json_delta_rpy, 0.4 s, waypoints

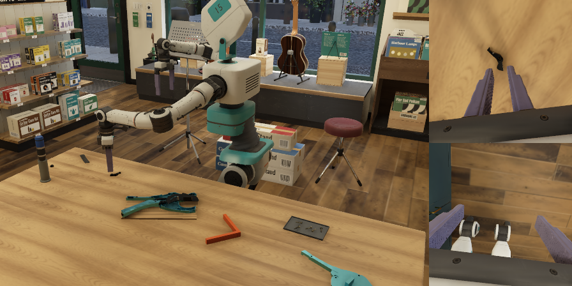R 485 -64 262, 0 0 -100, -1 -100 0, 128. L 407 530 42, 0 -1 -100, -63 77 0, 25. Base. Camera -793 1863 868, 41 -83 -37, -89 -45 1

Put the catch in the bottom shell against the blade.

{"left": {"position": {"x": 1.3, "y": -1.2, "z": -20.2}, "grip": 0.17}, "base": {"forward": -0.1, "left": 0.0, "turn_left": 0.0}}
